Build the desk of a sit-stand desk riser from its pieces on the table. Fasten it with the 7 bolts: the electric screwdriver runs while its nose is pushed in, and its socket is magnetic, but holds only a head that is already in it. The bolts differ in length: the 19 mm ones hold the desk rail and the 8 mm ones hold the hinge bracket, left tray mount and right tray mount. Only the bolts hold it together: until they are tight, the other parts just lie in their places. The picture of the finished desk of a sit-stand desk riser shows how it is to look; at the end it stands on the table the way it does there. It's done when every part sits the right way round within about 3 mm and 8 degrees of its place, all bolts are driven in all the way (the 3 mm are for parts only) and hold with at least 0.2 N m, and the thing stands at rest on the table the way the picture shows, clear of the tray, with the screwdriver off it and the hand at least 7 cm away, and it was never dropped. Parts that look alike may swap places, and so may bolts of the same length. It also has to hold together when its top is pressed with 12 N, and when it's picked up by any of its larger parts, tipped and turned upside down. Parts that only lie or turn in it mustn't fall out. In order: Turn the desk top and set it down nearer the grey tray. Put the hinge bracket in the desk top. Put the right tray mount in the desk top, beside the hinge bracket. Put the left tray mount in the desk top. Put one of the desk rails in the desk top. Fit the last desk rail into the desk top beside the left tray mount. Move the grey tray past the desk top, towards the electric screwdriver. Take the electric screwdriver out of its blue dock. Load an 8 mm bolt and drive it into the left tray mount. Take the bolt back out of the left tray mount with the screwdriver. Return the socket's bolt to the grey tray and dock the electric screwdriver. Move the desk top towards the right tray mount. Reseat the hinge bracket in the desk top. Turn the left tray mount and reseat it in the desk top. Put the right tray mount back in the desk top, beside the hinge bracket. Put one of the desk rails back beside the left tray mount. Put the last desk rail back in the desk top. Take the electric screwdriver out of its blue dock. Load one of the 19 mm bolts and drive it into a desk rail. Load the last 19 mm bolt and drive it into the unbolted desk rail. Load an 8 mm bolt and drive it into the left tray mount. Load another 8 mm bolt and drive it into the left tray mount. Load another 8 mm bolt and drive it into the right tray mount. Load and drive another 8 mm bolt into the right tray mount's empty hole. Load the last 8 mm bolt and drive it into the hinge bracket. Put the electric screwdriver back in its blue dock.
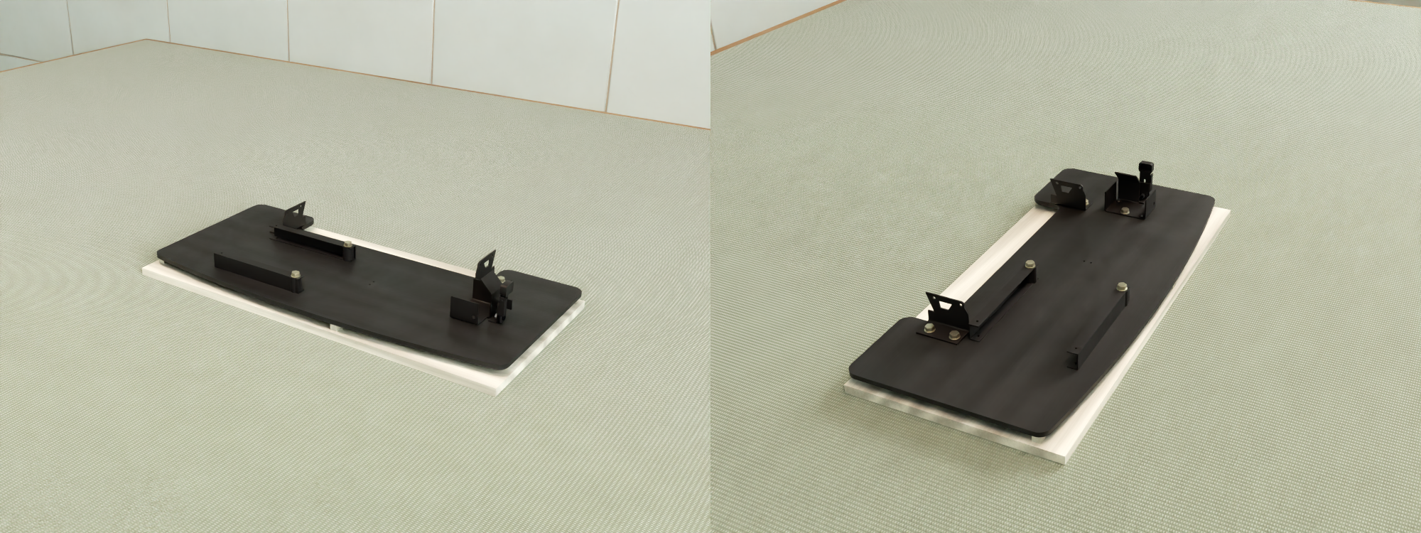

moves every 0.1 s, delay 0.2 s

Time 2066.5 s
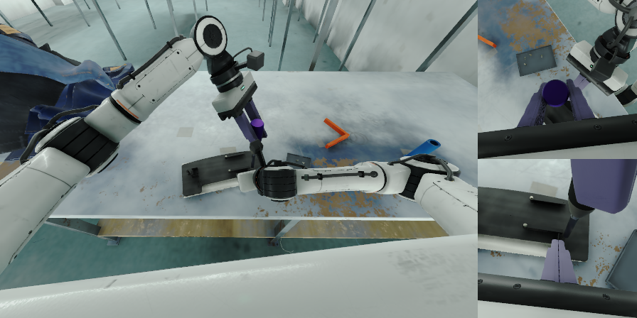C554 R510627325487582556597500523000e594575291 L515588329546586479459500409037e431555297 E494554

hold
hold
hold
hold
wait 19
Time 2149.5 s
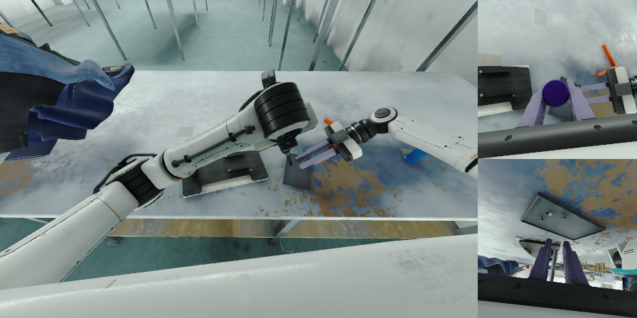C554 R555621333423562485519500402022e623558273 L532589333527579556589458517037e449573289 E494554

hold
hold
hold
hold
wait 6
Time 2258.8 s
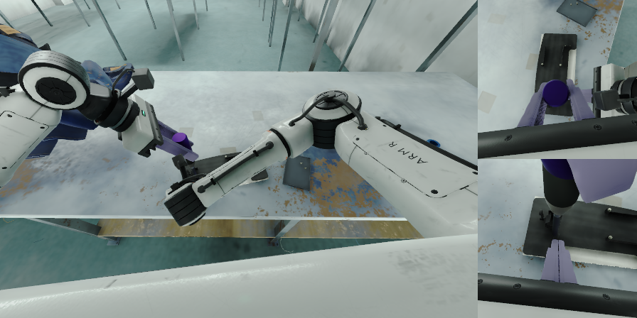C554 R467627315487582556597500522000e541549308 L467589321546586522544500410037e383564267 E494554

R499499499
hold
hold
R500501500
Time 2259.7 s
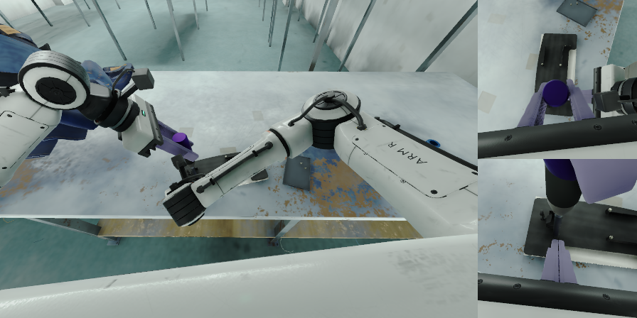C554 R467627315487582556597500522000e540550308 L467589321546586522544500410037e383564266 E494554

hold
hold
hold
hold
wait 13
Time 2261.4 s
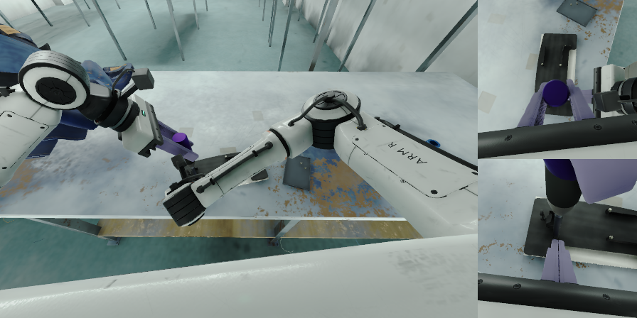C554 R467627315487582556597500522000e540550308 L467589321546586522544500410037e383564267 E494554

hold
hold
hold
hold
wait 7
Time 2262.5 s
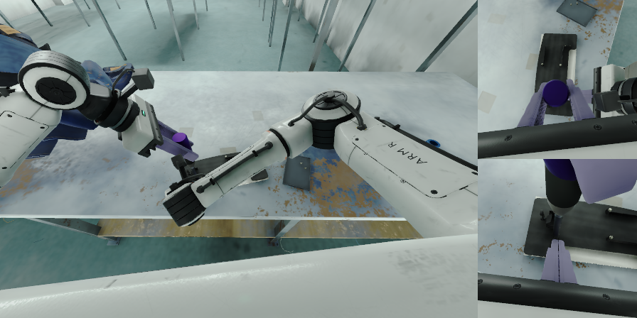C554 R467627315487582556597500522000e540550308 L467589321546586522544500410037e383564267 E494554

hold
hold
hold
hold
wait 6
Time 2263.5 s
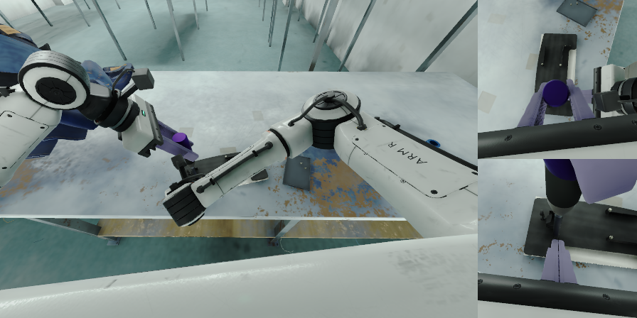C554 R467627315487582556597500522000e540550308 L467589321546586522544500410037e383564267 E494554

hold
hold
hold
hold
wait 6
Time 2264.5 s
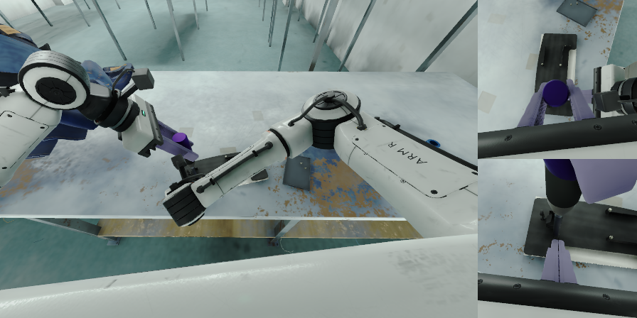C554 R467627315487582556597500522000e540550308 L467589321546586522544500410037e383564267 E494554

hold
hold
hold
hold
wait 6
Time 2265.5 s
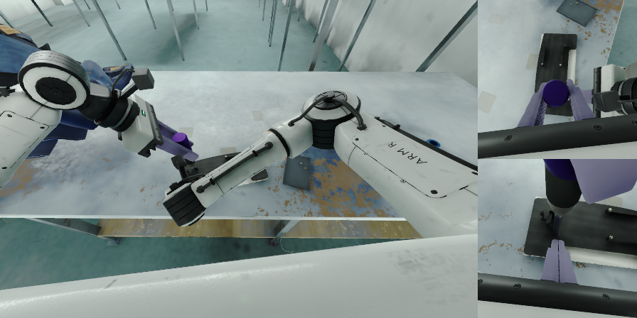C554 R467627315487582556597500522000e540550308 L467589321546586522544500410037e383564267 E494554

hold
hold
hold
hold
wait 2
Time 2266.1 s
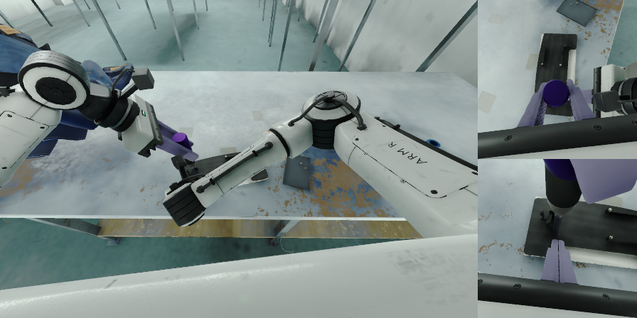C554 R467627315487582556597500522000e540550308 L467589321546586522544500410037e383564267 E494554

hold
hold
hold
hold
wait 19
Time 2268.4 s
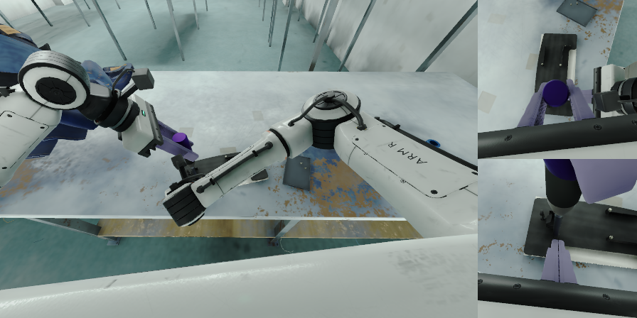C554 R467627315487582556597500522000e540550308 L467589321546586522544500410037e383564267 E494554

hold
hold
L499501499
L499503499
L499503499
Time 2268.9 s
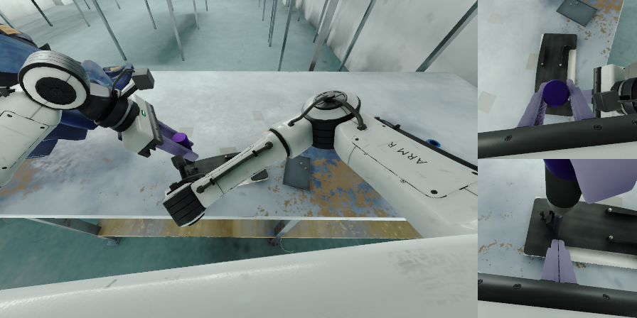C554 R467627315487582556597500522000e540550308 L467589321546586522544500410037e383564266 E494554

L500503499
L500503500
L500502500
L500501500
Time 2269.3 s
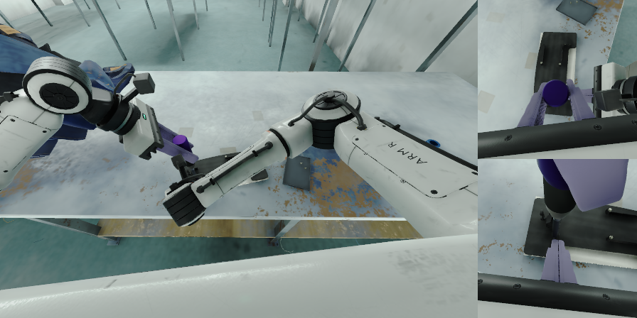C554 R467627315487582556597500522000e540550308 L467591320546586522543500410037e382565266 E494554

hold
L500500500
L499500500
L499501500
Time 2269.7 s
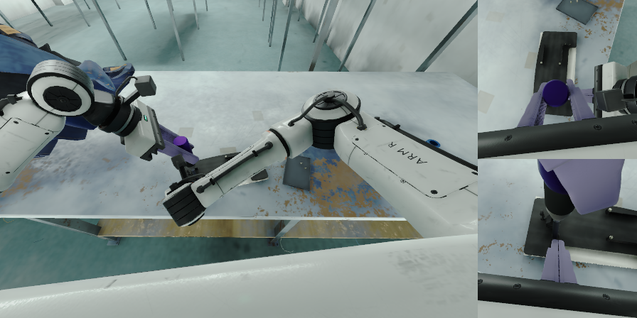C554 R467627315487582556597500522000e540550308 L467591320546586522544500410037e382565265 E494554

hold
L500501500
hold
L500501499
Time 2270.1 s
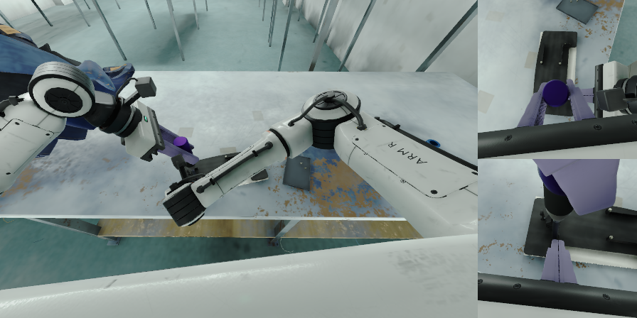C554 R467627315487582556597500522000e540550308 L467592320546586522544500410037e382565265 E494554

hold
L500501499
L500502500
hold
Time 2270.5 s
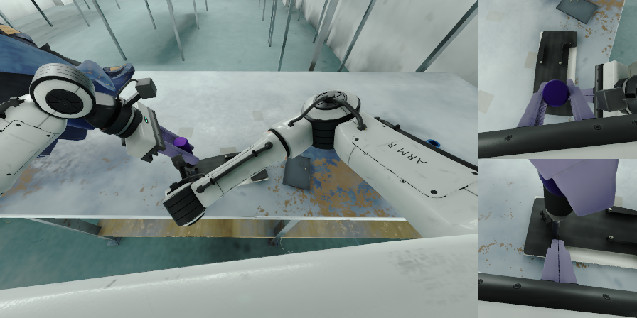C554 R467627315488582556597500522000e540550308 L467592320546586522544500410037e382565265 E494554

hold
L500502499
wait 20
L500503500
L500506500
L500507500
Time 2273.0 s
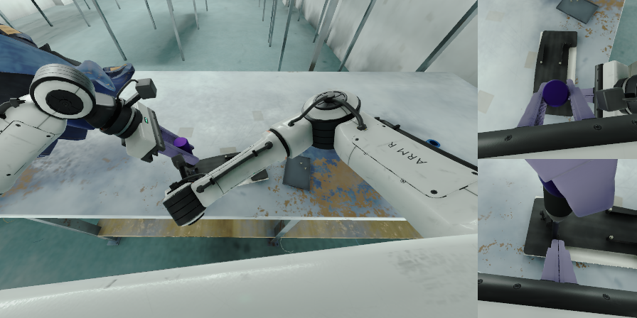C554 R467627315487582556598500522000e540550308 L467592320546586522544500410037e382566265 E494554

hold
L500505499
L500505499
L500504500
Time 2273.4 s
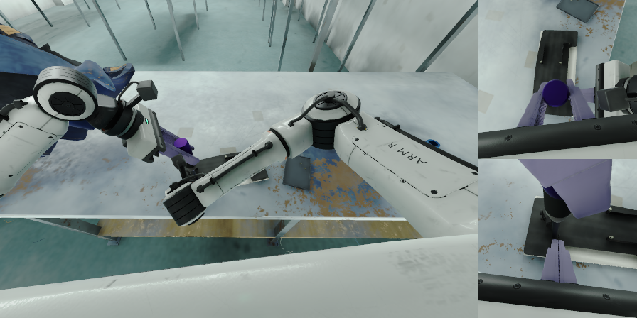C554 R467627315487582556598500522000e540550308 L467594320545586522544500410037e382566264 E494554

hold
L499505500
L499505500
L500505500
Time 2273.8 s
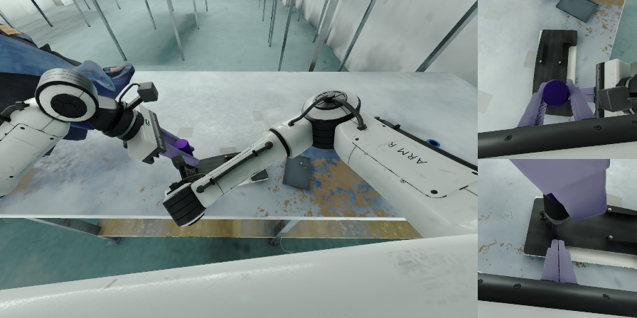C554 R467627315488582556598500522000e540550308 L467594320546586522544500410037e382566264 E494554

L500505500
L500506500
hold
hold
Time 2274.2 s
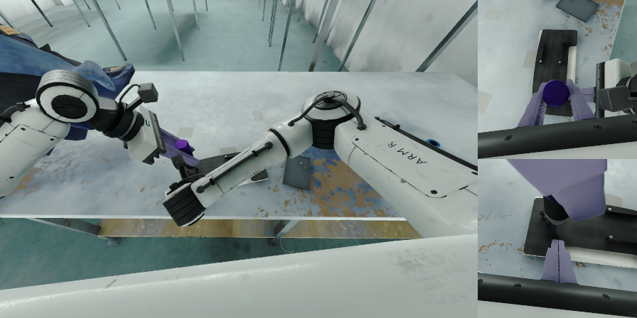C554 R467627315488582556598500522000e540550308 L467594320546586522544500410037e382566264 E494554

hold
hold
hold
hold
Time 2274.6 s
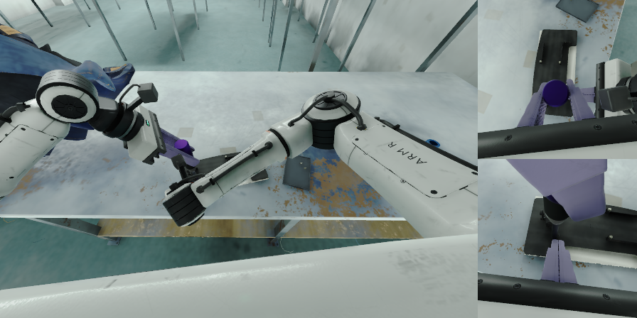C554 R467627315488582556598500522000e540550308 L467594320546586522543500410037e382566264 E494554

hold
hold
hold
hold
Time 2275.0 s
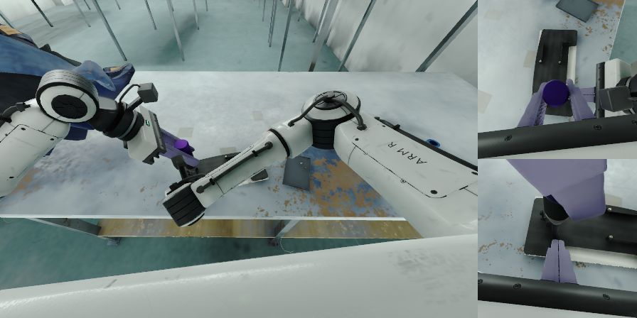C554 R467627315488582556598500522000e540550308 L467594320546586522543500410037e382566264 E494554

hold
hold
hold
hold
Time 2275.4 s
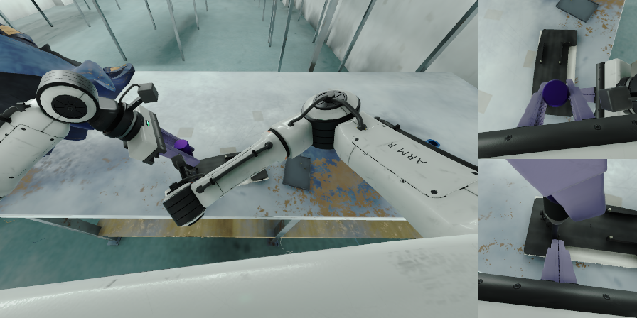C554 R467627315488582556598500522000e540550308 L467594320546586522544500410037e382566264 E494554

hold
hold
L500507500
hold
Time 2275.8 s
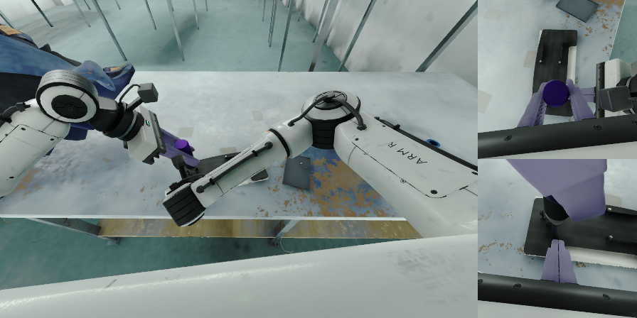C554 R467627315488582556598500522000e540550308 L467594320546586522543500410037e382566264 E494554

L499506500
hold
hold
hold
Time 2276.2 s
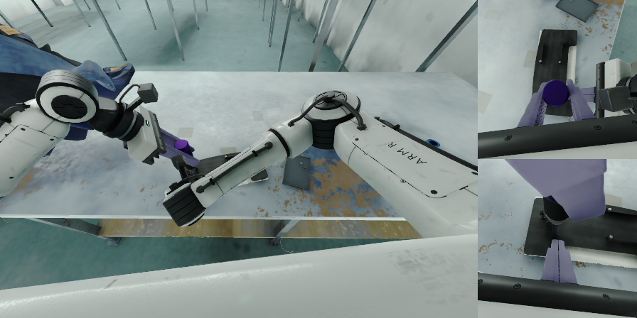C554 R467627315488582556598500522000e540550308 L467594320546586522543500410037e382566264 E494554

hold
hold
hold
L500507500
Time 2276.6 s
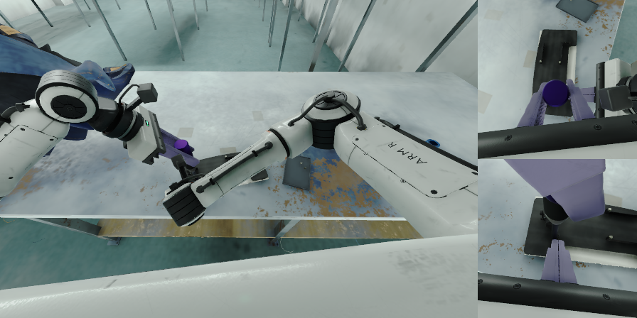C554 R467627315487582556598500522000e540550308 L467594320546586522543500410037e382566264 E494554

hold
hold
L500506501
hold
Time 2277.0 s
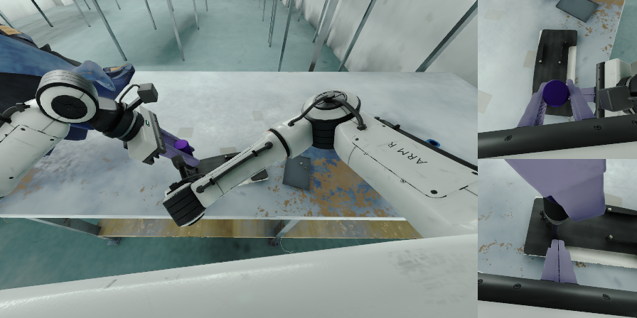C554 R467627315488582556598500522000e540550308 L467594320546586522544500410037e382566264 E494554

hold
hold
L499506500
hold
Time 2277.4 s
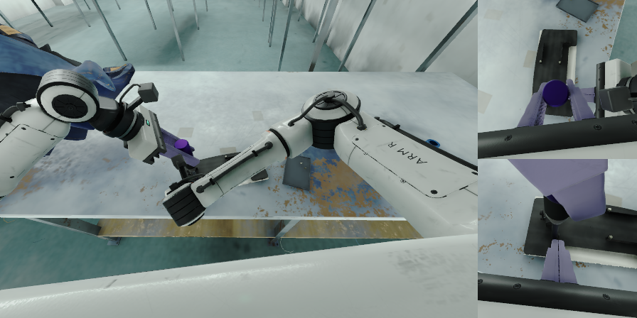C554 R467627315488582556598500522000e540550308 L467594320546586522544500410037e382566264 E494554

Le505511499
hold
hold
hold
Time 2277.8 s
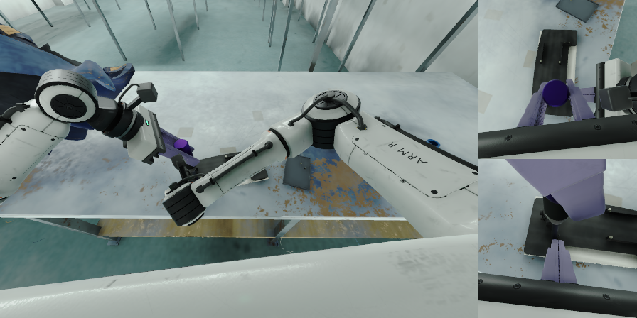C554 R467627315488582556598500522000e540549308 L467594320546586522543500410037e383568264 E494554

hold
hold
hold
hold
